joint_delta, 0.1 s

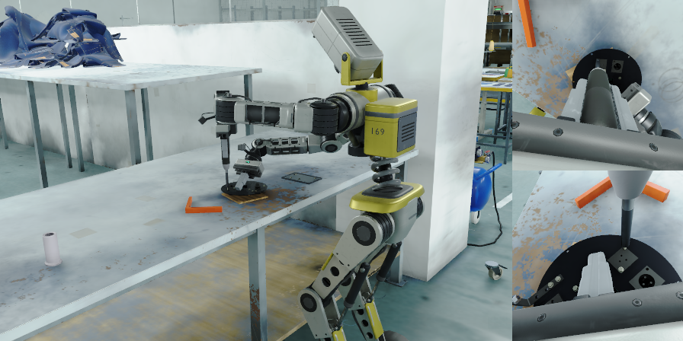R joints 51 1 -50 49 -89 68 -78, 502 110 43, -14 81 -57, 98 17 0, 0. L joints 94 26 -94 73 -85 89 79, 535 136 178, -1 -1 -100, 53 -85 0, 30. Torso joints 378. Base. Camera -794 1528 649, 62 -73 -27, -77 -64 -3

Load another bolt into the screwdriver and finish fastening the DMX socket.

R499500499498498500501501 L500507501512500499504490 B500500500
